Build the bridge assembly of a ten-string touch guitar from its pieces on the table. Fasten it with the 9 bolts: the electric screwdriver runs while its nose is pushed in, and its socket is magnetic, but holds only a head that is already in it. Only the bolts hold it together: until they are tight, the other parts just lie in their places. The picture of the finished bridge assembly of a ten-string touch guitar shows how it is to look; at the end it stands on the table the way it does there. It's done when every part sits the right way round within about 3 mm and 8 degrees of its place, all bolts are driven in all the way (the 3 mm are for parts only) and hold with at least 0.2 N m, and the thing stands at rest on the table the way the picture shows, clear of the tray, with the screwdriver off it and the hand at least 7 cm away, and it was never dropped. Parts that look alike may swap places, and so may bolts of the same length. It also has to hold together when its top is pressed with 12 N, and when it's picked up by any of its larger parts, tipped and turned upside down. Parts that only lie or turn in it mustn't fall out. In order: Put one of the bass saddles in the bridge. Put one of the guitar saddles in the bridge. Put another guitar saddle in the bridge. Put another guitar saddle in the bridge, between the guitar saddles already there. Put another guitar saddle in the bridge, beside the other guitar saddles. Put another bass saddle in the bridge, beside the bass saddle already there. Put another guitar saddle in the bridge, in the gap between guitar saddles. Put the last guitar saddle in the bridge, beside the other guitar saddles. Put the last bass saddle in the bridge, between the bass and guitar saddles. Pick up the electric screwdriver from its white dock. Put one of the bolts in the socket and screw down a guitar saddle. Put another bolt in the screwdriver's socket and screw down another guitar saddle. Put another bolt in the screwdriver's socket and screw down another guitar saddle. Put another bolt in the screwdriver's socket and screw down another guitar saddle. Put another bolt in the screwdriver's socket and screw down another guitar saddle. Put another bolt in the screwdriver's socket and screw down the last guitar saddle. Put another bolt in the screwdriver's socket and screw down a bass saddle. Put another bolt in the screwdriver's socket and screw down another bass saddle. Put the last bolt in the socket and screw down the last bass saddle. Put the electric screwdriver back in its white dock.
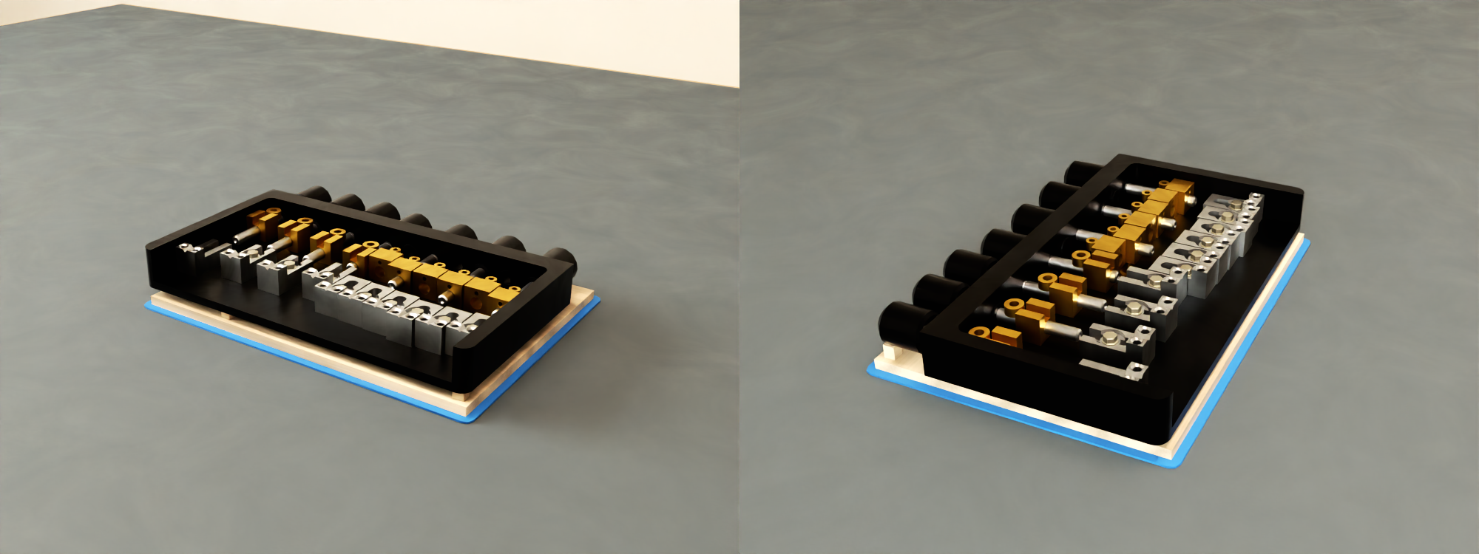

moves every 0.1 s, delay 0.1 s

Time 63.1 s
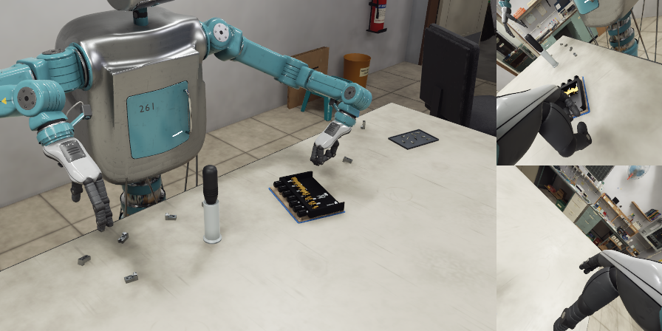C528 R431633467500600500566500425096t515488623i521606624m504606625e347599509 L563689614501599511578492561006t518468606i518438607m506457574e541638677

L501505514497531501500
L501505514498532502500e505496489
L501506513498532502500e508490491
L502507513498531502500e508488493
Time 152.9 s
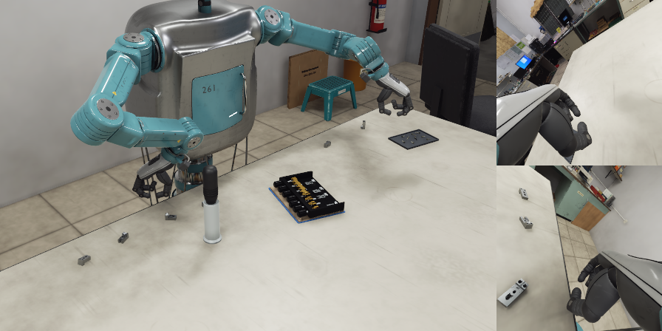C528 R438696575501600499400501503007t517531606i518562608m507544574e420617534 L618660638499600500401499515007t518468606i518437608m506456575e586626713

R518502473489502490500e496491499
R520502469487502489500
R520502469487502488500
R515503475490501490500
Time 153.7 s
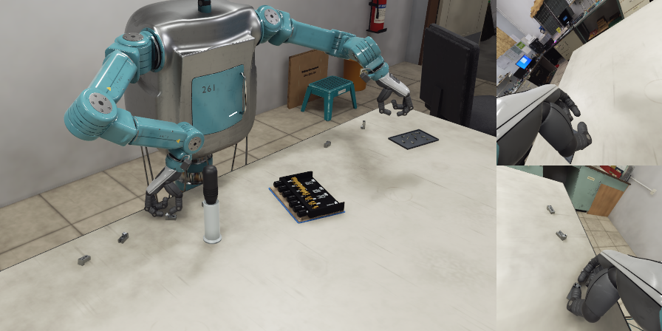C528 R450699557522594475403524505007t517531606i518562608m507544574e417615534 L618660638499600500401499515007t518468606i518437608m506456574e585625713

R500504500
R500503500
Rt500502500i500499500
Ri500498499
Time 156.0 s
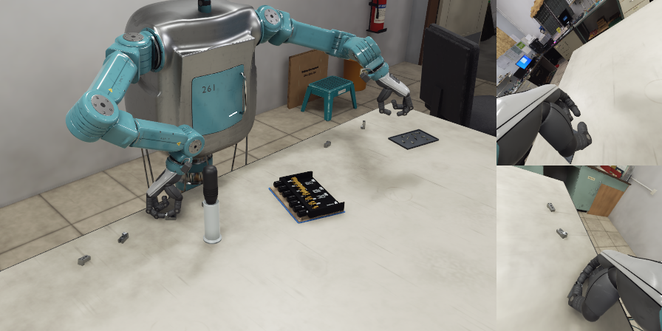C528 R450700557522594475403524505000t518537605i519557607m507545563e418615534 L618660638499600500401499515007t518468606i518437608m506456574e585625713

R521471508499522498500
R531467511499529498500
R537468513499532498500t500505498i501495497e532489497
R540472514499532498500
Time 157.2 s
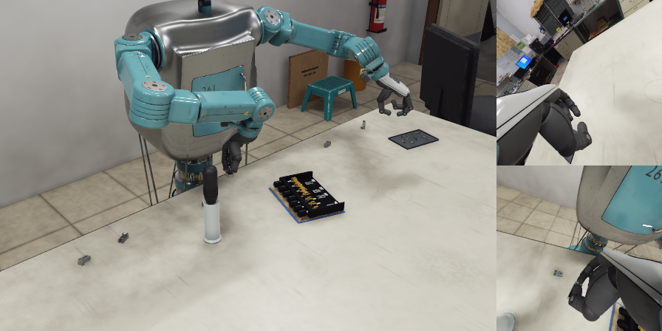C528 R492674572486591461465532588000t518537606i519557608m507545563e453608537 L618661638499600500401499515007t518468606i518437608m506456574e586625713

R548501515497532499500
R548504514497532500500
R548506514497532500500
R547509513497532500500e528504519
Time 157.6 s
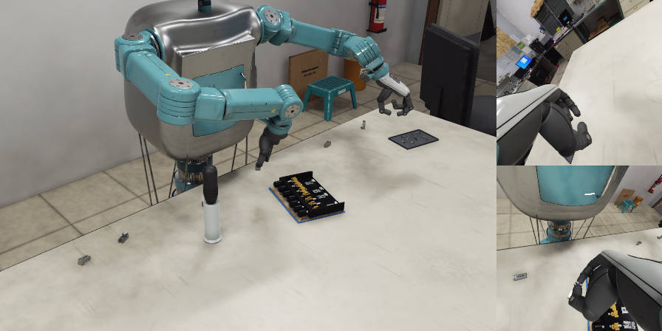C528 R515673580467589470515537592000t518537606i519556608m507545563e467610543 L618660638499600500401499515007t518468606i518437608m506456574e586625713

R545512512498532501500
R544515511498532501500
R544518512497532501500
R543522512497532501500
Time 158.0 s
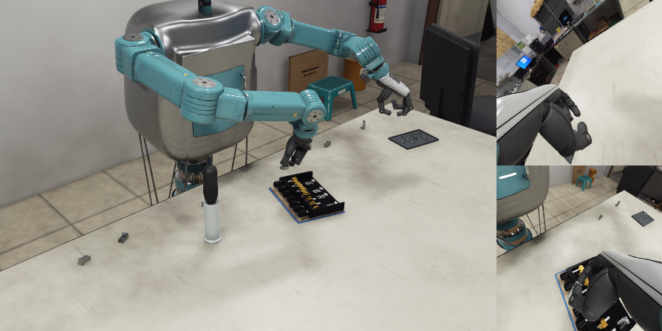C528 R534678586453587486554540574000t518537606i519556608m507545563e479613553 L618660638499600500401499515007t518468606i518437608m506456574e586625713

R540525511498532501500e520520530
R533524508498527501500e515523527
R524521505498520501500
R514514502499512500500
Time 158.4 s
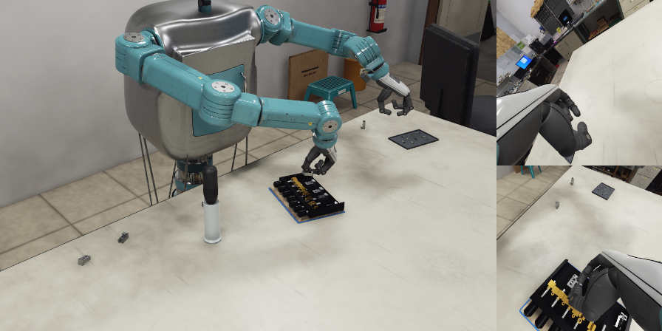C528 R551686592449586507579544542000t518537606i519556608m507545563e488620566 L618660638499600500401499515007t518468606i518437608m506456575e586625713

R505506500499505499500
hold
Rt499504498
hold
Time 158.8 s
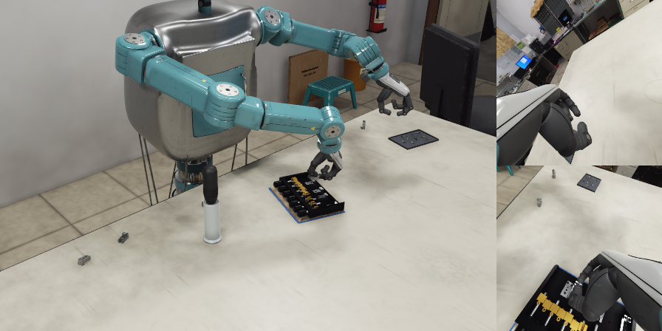C528 R555690593450586512583545533000t518537606i519556608m507545563e490623569 L618660638499600500401499515007t518468606i518437608m506456575e586625713

hold
hold
hold
hold
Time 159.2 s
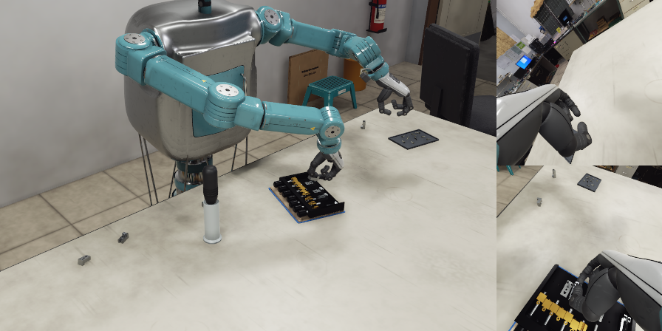C528 R555690593450586511583544533000t517537606i519556608m507545563e490623569 L618660638499600500401499515007t518468606i518437608m506456574e586625713

Rt501504498
hold
hold
R501502500
R501507499
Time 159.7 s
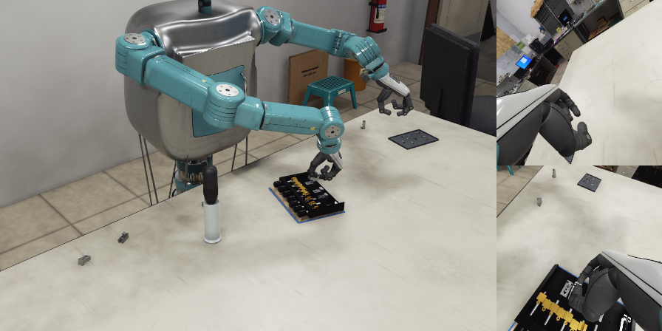C528 R555690593450586511583544533000t518537606i519556608m507545563e490623569 L618660638499600500401499515007t518468606i518437608m506456575e586625713

R500510499
R500510499
R500509500500500499500
R500507500501500498500
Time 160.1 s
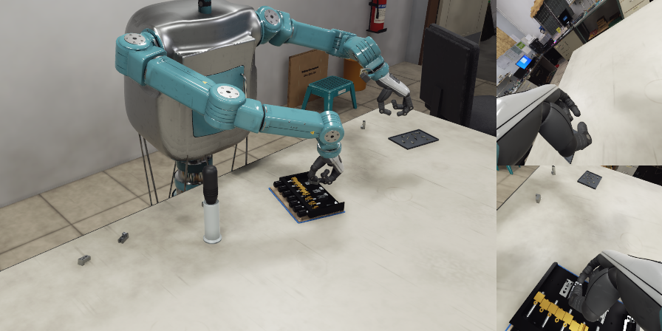C528 R555694592450586511583544533000t518537606i519556608m507545563e490625570 L618660638499600500401499515007t518468606i518437608m506456575e586625713

R499505499502500495500
R499504499503500491500
R498502499504500489500
R498501499505500489500
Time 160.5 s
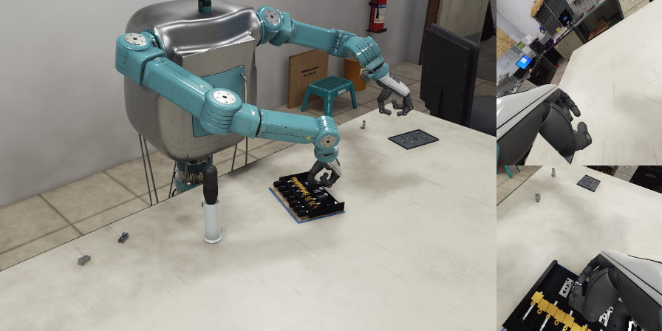C528 R555696592456589513586537534000t518537606i519556607m507545563e487627566 L618660638499600500401499515007t518468606i518437608m506456575e586625713

R498502499504500492500t500503499i501497498
R499502500502500496500t500501500i500499500
Rt500499500i500501500
Rt500498500i500502500
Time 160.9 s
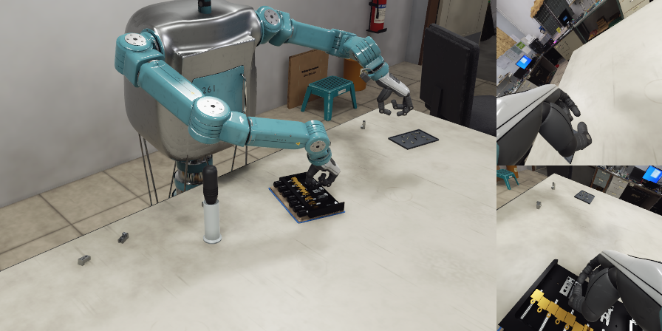C528 R555696592467593518590525536000t518536606i519556607m507545563e481629560 L618660638499600500401499515007t518468606i518437608m506456574e586625713

Rt500497500i500503500
hold
hold
hold
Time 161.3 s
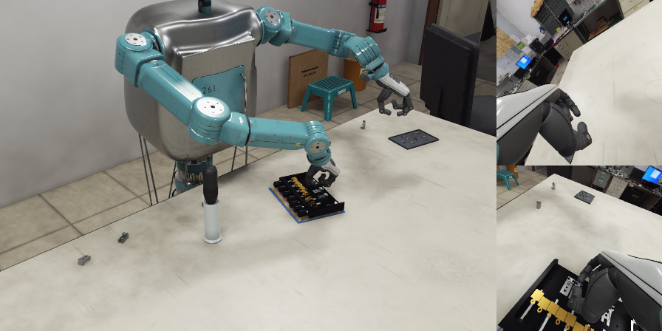C528 R555697592467593518590525536003t518534606i519559607m507545563e481630560 L618660638499600500401499515007t518468606i518437608m506456575e586625713

R500499500500500501500t500497501i499502500
R501498500499500504500t500496501
R501498500498500504500t500498500i499503500m500499502
Rm500499506
Rt500501500m500498507
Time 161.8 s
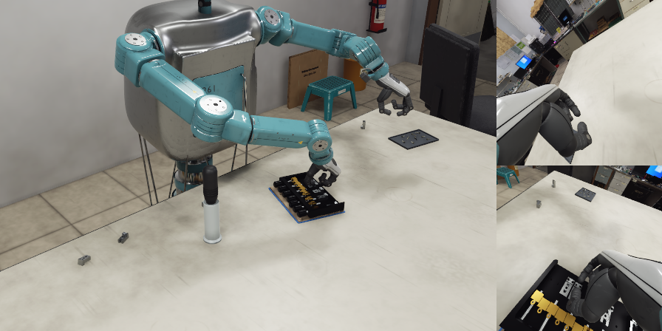C528 R555696592464592517589529535007t518531606i518561607m507545563e483629562 L618660638499600500401499515007t518468606i518437608m506456575e586625713

R500500500500500501500m500499507
Rm500500505
Rm500501504
hold
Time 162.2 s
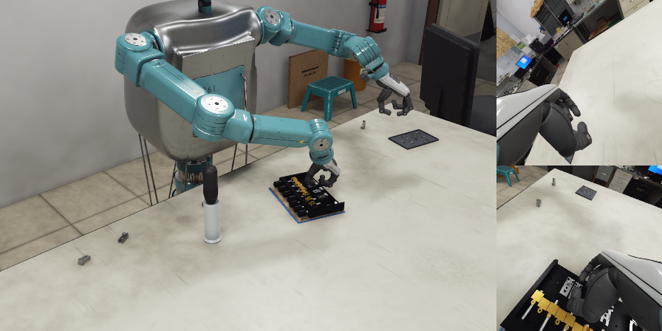C528 R555696592462591516589530535006t518532606i518562607m507543572e483629563 L618660638499600500401499515007t518468606i518437608m506456574e586625713

hold
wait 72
R500499500
R500495500
R500489500
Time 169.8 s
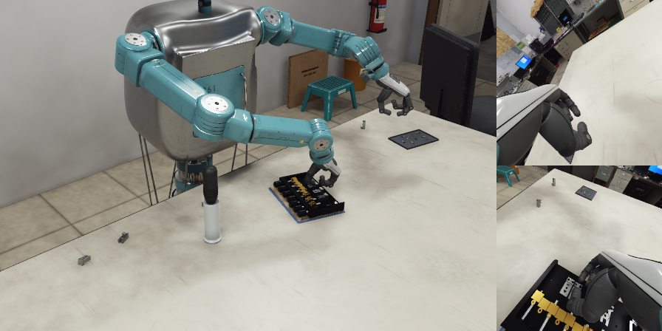C528 R555696592462591517589530535007t518532606i518562607m507544574e483628562 L618660638499600500401499515007t518468606i518437608m506456575e586625713

R493486500500493499500
R485485499500484498500
R476487498499476497500
R471490497499471496500e488494486
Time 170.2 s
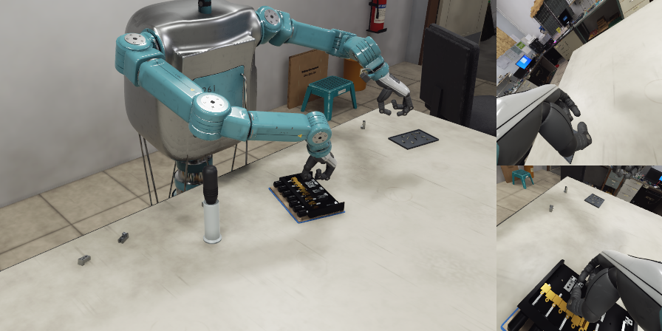C528 R551690592463592510583528548007t518532606i518562607m507544574e481626559 L618660638499600500401499515007t518468606i518437608m506456575e586625713

R469493497500469497500
R468494497501468497500
R467496497501468497500
R467496497501468497500
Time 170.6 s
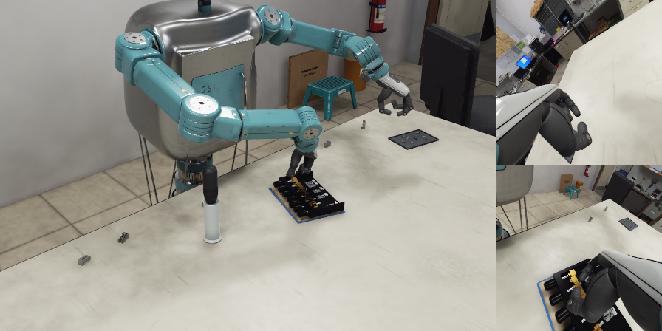C528 R537687590468594494555524580007t518532606i518562607m507544574e476625553 L618660638499600500401499515007t518468606i518437608m506456575e586625713

R467497497502468498500e489497489
R467498496502468498500
R467499495502469498500
R466498496503469498500
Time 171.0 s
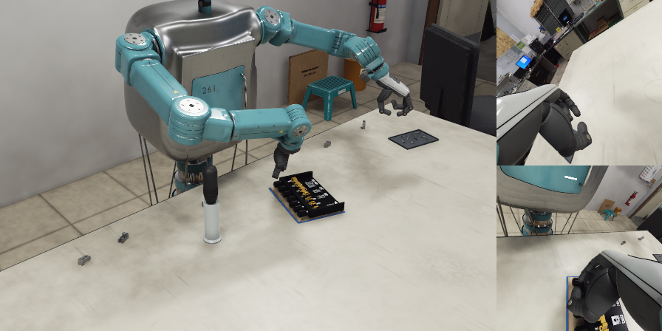C528 R523686588478596482513521597007t518532606i518562607m507544574e470624548 L618661638499600500401499515007t518468606i518437608m506456575e586625713

R465499496503468498500
R466500495503468499500
R467500495503469499500e488497493
R467501495503469500500
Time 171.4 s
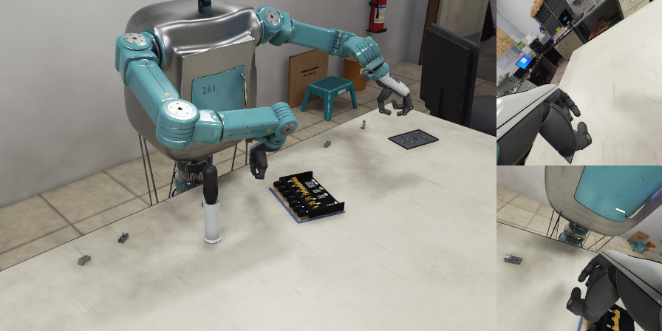C528 R509685586491597479469517593007t518532606i518562607m507544574e463625544 L618660638499600500401499515007t518468606i518437608m506456574e586625713

R467501496504469500500
R468502497504468500500
R468502496504468501500
R468503494503469501500e490496494
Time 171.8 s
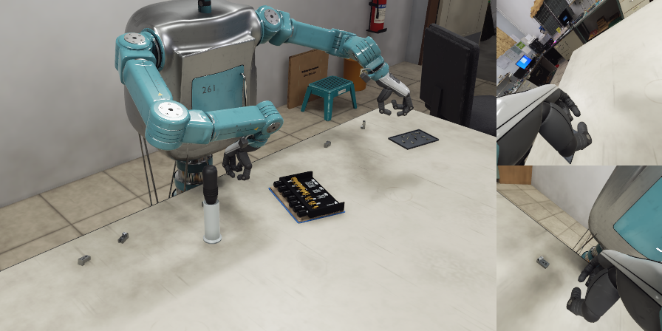C528 R495686584501598482430513570007t518532606i518562607m507544574e458624542 L618660638499600500401499515007t518468606i518437608m506456574e586625713

R468504494503469502500
R468504494503469502500
R468504494503469502500
R469505494503469502500e491493496
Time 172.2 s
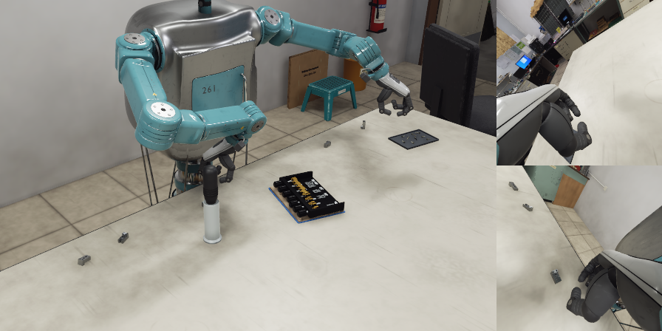C528 R482687582506599489406509531007t518532606i518562607m507544574e453623539 L618660638499600500401499515007t518468606i518437608m506456575e586625713

R470506495503469503500e497487496
R470507495502469504500
R470508495502469504500
R470508494502469504500
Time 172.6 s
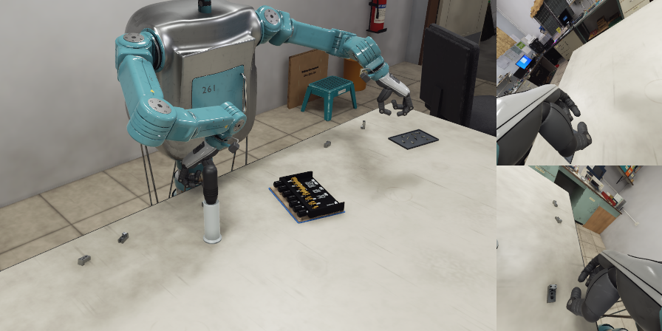C528 R469690579506600496401505486007t518532606i518562607m507544574e450620537 L618661638499600500401499515007t518468606i518437608m506456575e586625713

R470510494501469504500
R471511496501469503500
R476510497501474503500
R482508497500481503500
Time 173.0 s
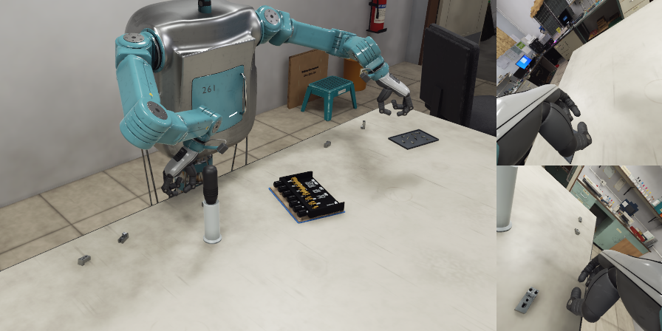C528 R456695577502600500418502443007t518532606i518562607m507544574e447621537 L618660638499600500401499515007t518468606i518437608m506456575e586625713

R490504498500489502500
hold
hold
hold
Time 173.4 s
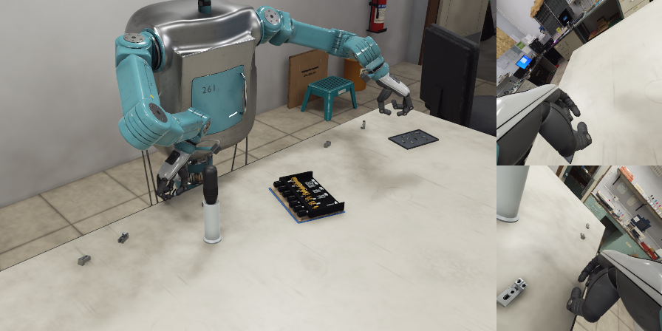C528 R452696577500600500426500432007t518532606i518562607m507544574e446622537 L618660638499600500401499515007t518468606i518437608m506456574e586625713

hold
R500501500
hold
R500500500
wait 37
R504500499500500498500
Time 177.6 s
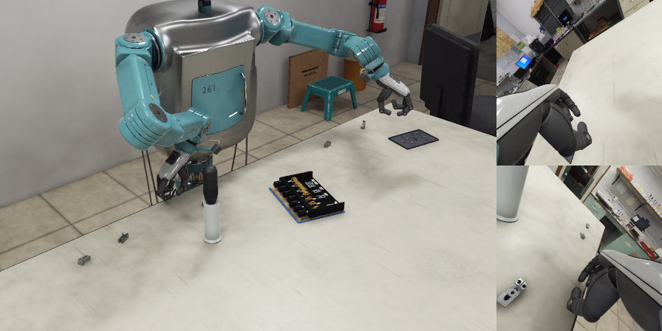C528 R452696577500600500426500433007t518532606i518562607m507544574e446622537 L618660638499600500401499515007t518468606i518437608m506456575e586625713

R513501497499501494500
R523501494499501489500
R532502493499501485500
R537502493500502482500
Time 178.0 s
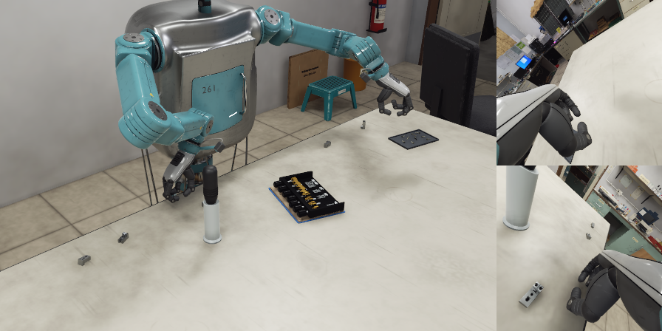C528 R460696575511599499426508433007t518532606i518562607m507544574e446621537 L618660638499600500401499515007t518468606i518437608m506456574e586625713

R537502493500502482500
R529503493499502486500
R516505496499501492500
R505506499
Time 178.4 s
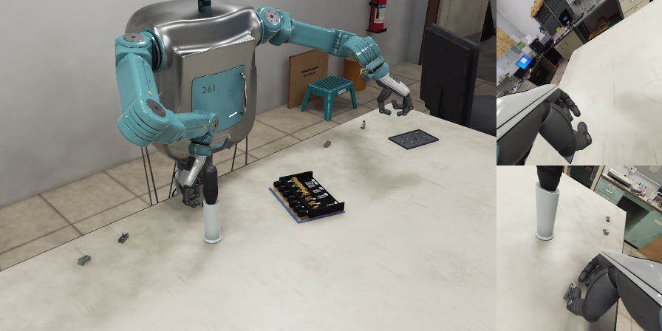C528 R474698572532595498427523436007t518532606i518562607m507544574e446619536 L618660638499600500401499515007t518468606i518437608m506456574e586625713

R500506500
R499506500
R500505500
hold
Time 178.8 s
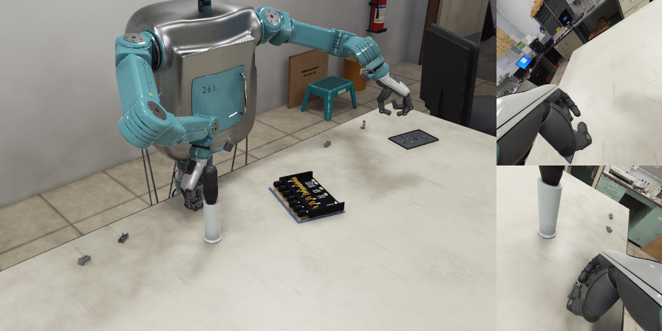C528 R475700572534594497428524435006t518532606i518562607m507544574e446621537 L618660638499600500401499515007t518468606i518437608m506456575e586625713

R500502500
Rt499502500i500499501
Rt500502499i500499500
Rt500504498i501497499m500500498
Rt500504498i501496498m500500497
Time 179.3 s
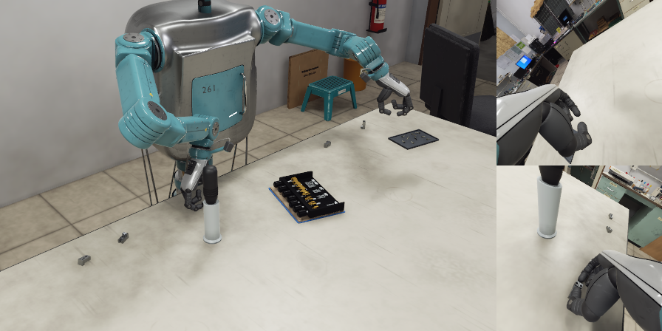C528 R475700572533594497427524435005t518533606i518562607m507544574e446621537 L618660638499600500401499515007t518468606i518437608m506456575e586625713

Rt500503499i500497499m500500497
Rt500503499i500497499m500500497
Rt500503500m500500497
Ri500497500m500500497
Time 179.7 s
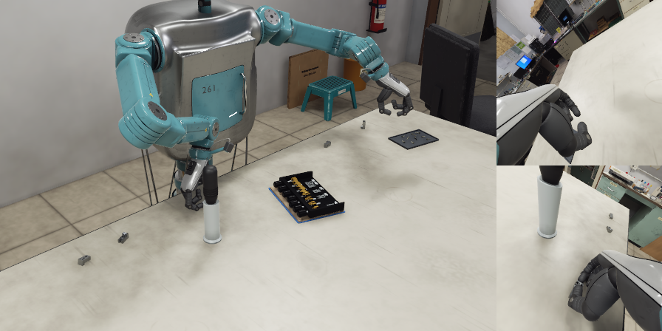C528 R475700572533594497428524435000t518536604i519559606m507544570e446621537 L618660638499600500401499515007t518468606i518437608m506456574e586625713

Rm500500497
Rt500503499m500500497
Ri500496499m500500497
Rt500504499m500500497
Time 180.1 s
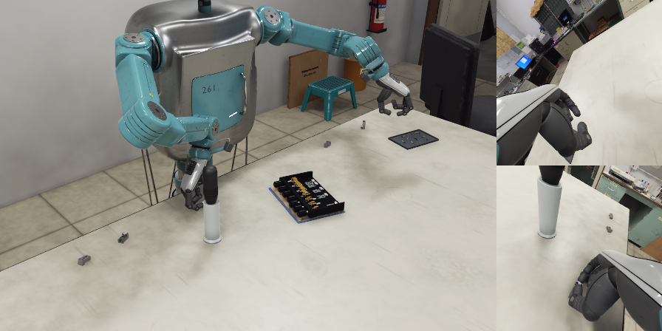C528 R475700572534594497428524435000t518537605i518558606m507544567e446621537 L618660638499600500401499515007t518468606i518437608m506456575e586625713

Ri501496499
Rm500501498
hold
hold
hold
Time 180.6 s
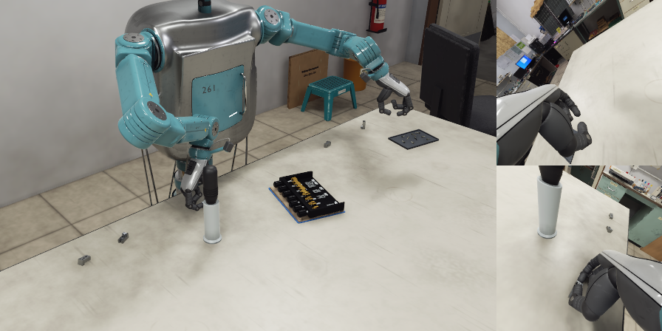C528 R475700572534594497428524435000t518537605i519558607m507545563e446621537 L618660638499600500401499515007t518468606i518437608m506456575e586625713

R500500500
R501494500
R503488501501504500500i500495498
R510485504501516499500t500504498
R516485507500526499500
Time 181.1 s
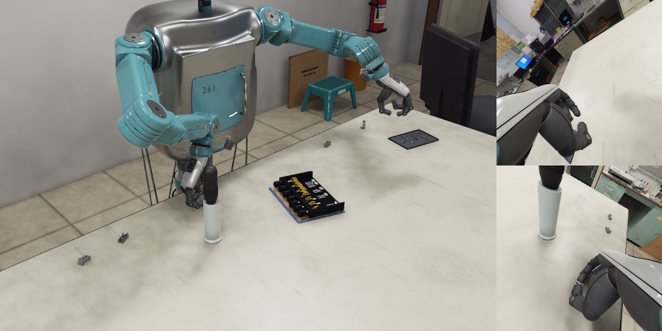C528 R475698572534594497426525437000t518538605i519558607m507545563e446619536 L618660638499600500401499515007t518468606i518437608m506456575e586625713

R520486509500531498500
R522487510501533498500e521500507
R524489510501533498500e525492508
R526491510500532498500
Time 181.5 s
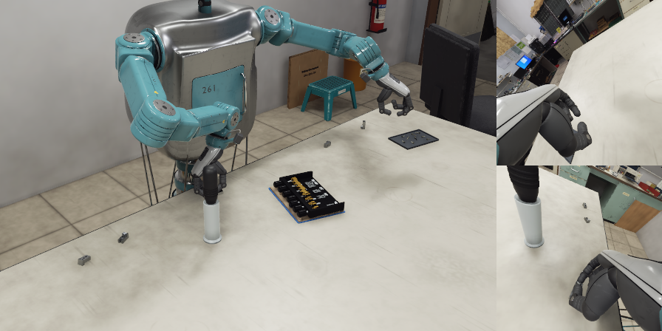C528 R483692575532593483407527474000t518537606i518558607m507545563e453620539 L618660638499600500401499515007t518468606i518437608m506456574e586625713

R526493510499532498500
R526494511499533498500
R526494511499533498500
R526494511499532498500
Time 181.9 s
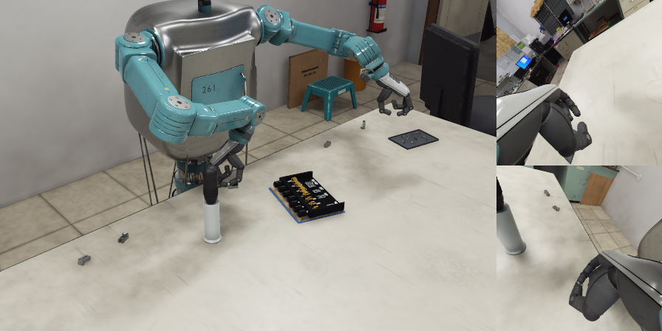C528 R493688579522592469406529520000t518537606i518558607m507545563e462621543 L618660638499600500401499515007t518468606i518437608m506456575e586625713

R527495510499532498500e515501509
R527496509499532497500i501495497
R528496509498532498500
R527497509498532499500
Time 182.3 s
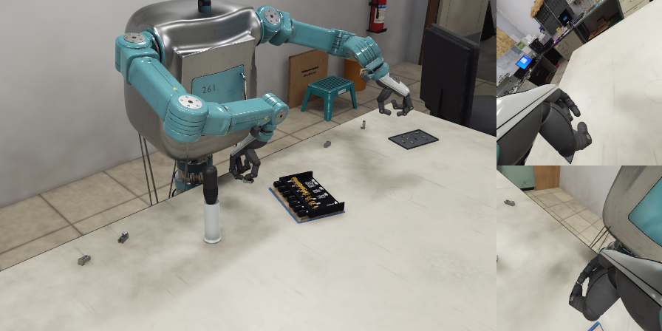C528 R504686584507591460427532560000t518537606i518557607m507545563e469622547 L618660638499600500401499515007t518468606i518437608m506456574e586625713

R527498510498532498500
R527499509498532498500
R527500509498533499500
R528500508498533500500
